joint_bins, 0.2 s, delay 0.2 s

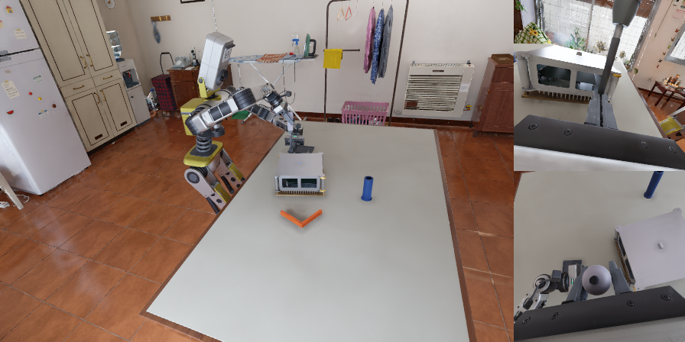R joints 116 7 -101 101 -101 77 -88, 461 56 263, 58 5 -82, 9 -100 0, 35. L joints 36 40 -53 81 -39 59 -97, 450 64 86, 0 -99 -10, -100 0 0, 2. Torso joints 358. Base. Camera 768 -1410 873, -29 80 -52, 95 29 -9

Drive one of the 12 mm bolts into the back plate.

128 128 128 128 128 128 128 34 127 128 129 127 129 129 127 36 128 128 128 128
